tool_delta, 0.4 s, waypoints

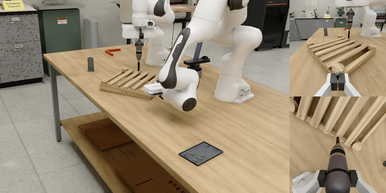R -22 438 1864, 0 100 -1, -99 0 -14, 35. L 78 539 1468, -44 0 90, 90 0 44, 2. Camera 658, 1 38 92, 100 -3 0

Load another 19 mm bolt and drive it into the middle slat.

R500500489500500497465 L500500500500500500498
